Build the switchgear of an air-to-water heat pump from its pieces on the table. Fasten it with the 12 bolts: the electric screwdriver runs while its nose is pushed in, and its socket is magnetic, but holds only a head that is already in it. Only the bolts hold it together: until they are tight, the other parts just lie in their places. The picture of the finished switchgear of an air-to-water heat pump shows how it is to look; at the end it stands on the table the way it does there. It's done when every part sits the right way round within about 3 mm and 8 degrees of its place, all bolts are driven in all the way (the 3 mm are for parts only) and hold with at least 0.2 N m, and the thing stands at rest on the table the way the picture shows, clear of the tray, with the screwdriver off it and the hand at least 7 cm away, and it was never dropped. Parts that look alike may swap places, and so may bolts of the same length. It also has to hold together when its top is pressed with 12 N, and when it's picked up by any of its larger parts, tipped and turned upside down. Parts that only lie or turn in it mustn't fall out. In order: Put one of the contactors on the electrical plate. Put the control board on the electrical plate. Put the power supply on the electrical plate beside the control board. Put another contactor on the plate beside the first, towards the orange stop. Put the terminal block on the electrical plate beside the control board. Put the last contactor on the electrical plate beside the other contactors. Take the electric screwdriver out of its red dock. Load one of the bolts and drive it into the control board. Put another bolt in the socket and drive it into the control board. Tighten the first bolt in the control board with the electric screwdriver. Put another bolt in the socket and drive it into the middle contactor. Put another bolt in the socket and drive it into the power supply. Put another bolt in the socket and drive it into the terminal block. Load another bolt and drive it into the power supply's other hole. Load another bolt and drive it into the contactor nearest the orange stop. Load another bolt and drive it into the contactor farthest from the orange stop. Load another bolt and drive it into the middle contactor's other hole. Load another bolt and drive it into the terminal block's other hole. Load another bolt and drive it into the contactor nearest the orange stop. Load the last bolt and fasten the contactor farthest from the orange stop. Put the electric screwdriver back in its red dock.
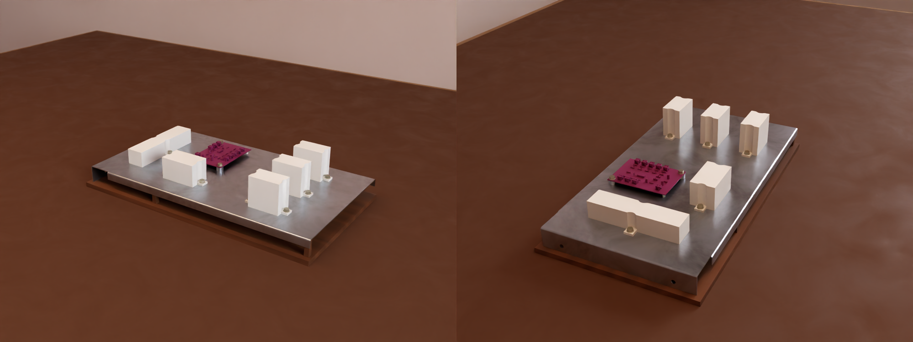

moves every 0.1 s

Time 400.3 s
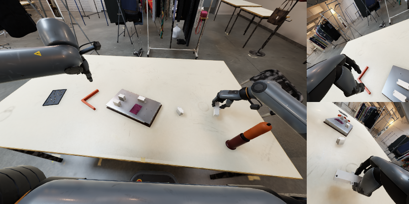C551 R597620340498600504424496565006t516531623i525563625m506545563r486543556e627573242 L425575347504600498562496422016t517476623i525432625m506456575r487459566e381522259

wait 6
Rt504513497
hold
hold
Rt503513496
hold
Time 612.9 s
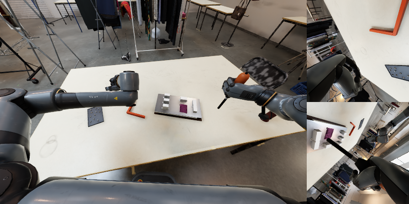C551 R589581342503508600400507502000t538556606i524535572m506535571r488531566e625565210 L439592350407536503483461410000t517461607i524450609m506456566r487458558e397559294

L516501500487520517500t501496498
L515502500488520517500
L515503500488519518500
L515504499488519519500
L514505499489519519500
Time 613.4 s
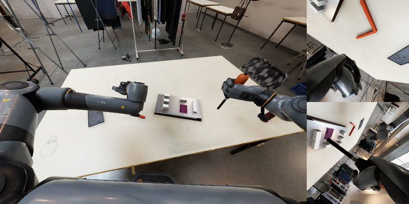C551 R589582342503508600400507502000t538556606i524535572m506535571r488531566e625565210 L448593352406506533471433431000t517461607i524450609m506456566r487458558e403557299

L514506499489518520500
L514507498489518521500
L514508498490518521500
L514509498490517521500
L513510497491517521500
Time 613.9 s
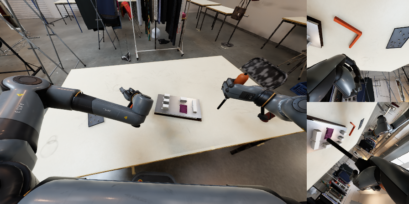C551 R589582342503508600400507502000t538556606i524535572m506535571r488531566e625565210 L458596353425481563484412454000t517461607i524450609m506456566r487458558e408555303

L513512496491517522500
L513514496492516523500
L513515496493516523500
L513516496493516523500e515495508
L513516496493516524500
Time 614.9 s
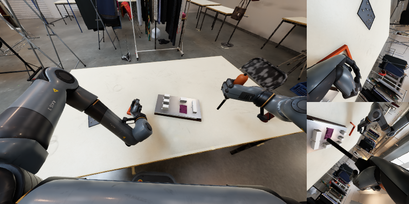C551 R589582342503508600400507502000t538556606i524535572m506535571r488531566e625566210 L478616350504467594545416469000t517461607i524450609m506456566r487458558e424554311

L512517497495515524500
L512517497495515523500e507503502
L512516498495514522500e498511499
Re501499500 L511514497495512519500e494512497
L508509498497509514500e495508498
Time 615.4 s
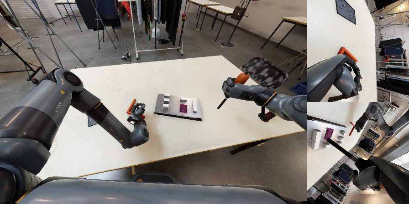C551 R589581342502508600400507502000t538556606i524535572m506535571r488531566e625565210 L486624348538484591566436461000t517461607i524450609m506456566r487458558e427556311

Re500497500 L504505499498506509500
L501503499499503504500e498502499
Re501497500
hold
hold
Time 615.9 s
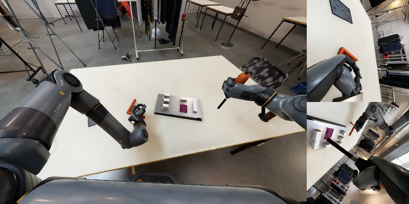C551 R589581342502508600400507502000t538556606i524535572m506535571r488531566e625565210 L487626348542487590568439459000t517461607i524450609m506456566r487458558e426557311

hold
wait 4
R499499500
R495499500499498500500
R488500500499496500500m500511487
R477501502500494501500e503500511
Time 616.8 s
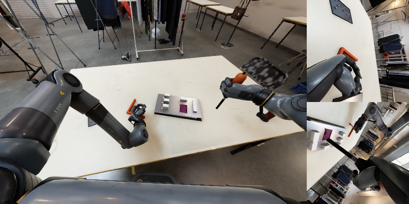C551 R585581343499509600400506498000t538556606i524535572m506535571r488531566e625565211 L487626348542487590568439459000t517461607i524450609m506456566r487458558e426557311

R466501504500491500500
R459501505499488500500 L500500500
R454502505499487500500e505501528
R452502505499486500500m500511486e505500532
R450502504499485500500e503502535
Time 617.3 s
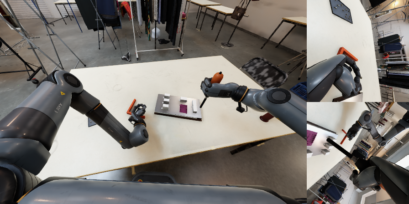C551 R562583346476508597403506476000t538556606i524535572m506535571r488531566e628566224 L487626348542487590568439459000t517461607i524450609m506456566r487458558e427557311

R449501504499485500500e502504538
R448499505500485500500e500505541
R449499504499485500500
R449500504499485500500e492512542
R449502505499485500500e488515544
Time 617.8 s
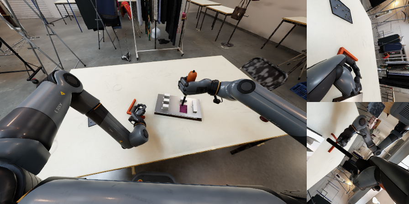C551 R534584349451508587413506451000t538556606i524535572m506535571r488531566e627571246 L487626348542487590568439459000t517461607i524450609m506456566r487458558e427557311

R449503506499485500500
R449504507499485500500e479519546
R449504508499485500500
R448504506499485500500e471516544
R447504505499486500500
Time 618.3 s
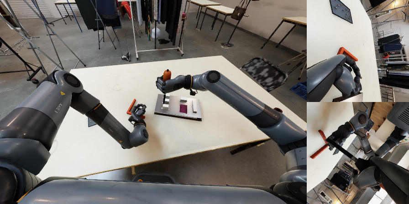C551 R506586353429508570430506429000t538556606i524535572m506535571r488531566e614581270 L487626348542487590568439459000t517461607i524450609m506456566r487458558e427557311

R447502505500486500500e464510542
R448501506499485499500
R450500506499486499500
R452500506499487500500e458501533
R462504504500489500500
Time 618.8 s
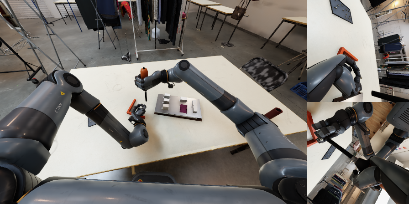C551 R479587356414507550450505414000t538556606i524535572m506535571r488531566e593585290 L487626348542487590568439459000t517461607i524450609m506456566r487458558e427557311

R473508502500492499500
R486511500
R495510498
R500506498
hold
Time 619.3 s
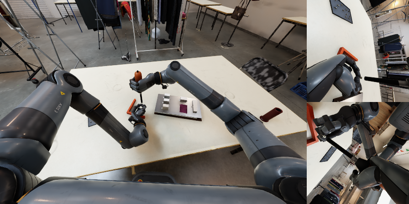C551 R473592356411508546454506411000t538556606i524535572m506535571r488531566e584587294 L487626348542487590568439459000t517461607i524450609m506456566r487458558e426557311

hold
hold
R500499500500500499500
L500499499
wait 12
Rm500510486
hold
hold
hold
hold
hold
hold
hold
hold
hold
hold
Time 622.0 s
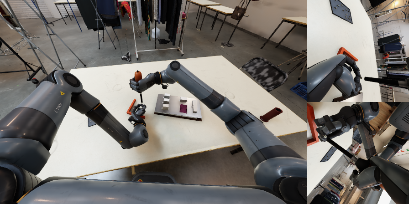C551 R473592356412508546454506411000t538556606i524535572m506535571r488531566e585587294 L487626348542487590568439459000t517461607i524450609m506456566r487458558e427557311

L501498500502500500500
L502496501503500499500e496506498
L502495501503500499500
L501495502503500499500e494507497
L502496501
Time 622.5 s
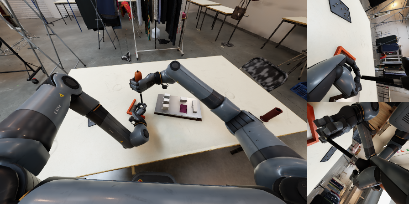C551 R473592356412508546454506411000t538556606i524535572m506535571r488531566e585587294 L488624349542482589567440457000t517461607i524450609m506456566r487458558e425559310

L501497499e493506496
L500497499
L497498499e491506496
R500501499 L497498499t502497498
L497498501e491505495
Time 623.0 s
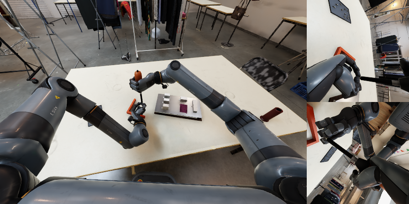C551 R473591356412508546454506411000t538556606i524535572m506535571r488531566e585586294 L487622348542482589567440456000t517461607i524450609m506456566r487458558e421561308

L499498502
L500499502e494506496
L502499501
Rm500511486 L502499500
L503499499
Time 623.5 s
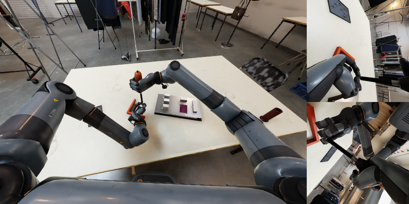C551 R473592356411508546455506411000t538556606i524535572m506535571r488531566e585586294 L488623349542482589567440456000t517461606i524450609m506456566r487458558e419564307

L502499498
R500499499 L500499498500504500500
R499499499500499500500 L498499500500509500500e488494496
R498499497500491500500 L498499501499512500500e480494492
R496500494499481500500 L498499500498515501500e475492488
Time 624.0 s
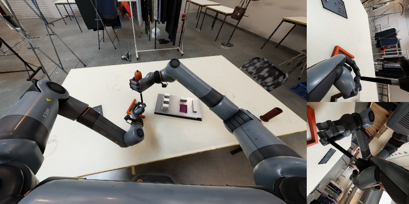C551 R473591355408509537463506407000t538556606i524535572m506535571r488531566e583586295 L488622348554483583561440448000t517461606i524450609m506456566r487458558e414562305

R496499492499476500500 L498499501498519501500e470487484
R497499491500476500500 L497499501498522502500e468486481
R498499494 L497500499498513502500
R499499499500501500500 L499500498499499502500
R502499503500512500500 L502499499499488501500
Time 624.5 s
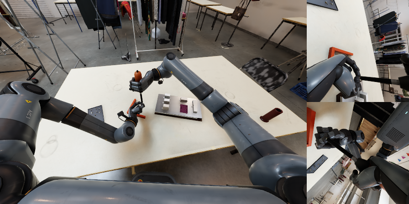C551 R471592353402508518483506402000t538556606i524535572m506535571r488531566e574583300 L487623347567486573553440440000t517461607i524450609m506456565r487458558e404559299

R504500506500518499500 L503499498500482500500
R503501507500522499500e527507486 L503499498500479500500
R503501508500523500500 L502500498500477500500
R505500508500524500500 L502499499500476500500
R506500507500524500500e528496487 L503499499500476500500
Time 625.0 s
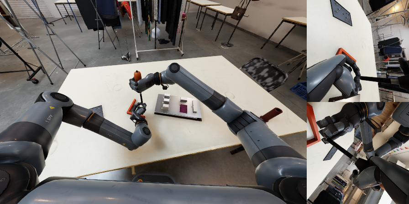C551 R474592358417510555445506417000t538556606i524536572m506535571r488531566e586586293 L488623349534487593572439466000t517460606i524449609m506456565r487458558e414572302

R508500506500525500500 L504499499500475500500
R508500506501524500500e529471498 L503499500500475500500i500503498
R505500502e517479501 L501499501500487500500
R500500498500499501500e501500499 L499499501500501500500
R496501495499487500500 L497499500500513500500
